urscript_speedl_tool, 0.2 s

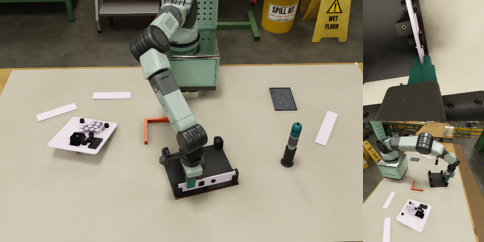R 27 1105 825, -1 100 0, 28 0 -96, 3. Camera 1168, 0 70 72, 100 0 0

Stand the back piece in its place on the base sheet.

speedl(in_tool([0.000, 0.000, 0.026, 0.00, 0.00, 0.00]), a=5)
rq_move(255)
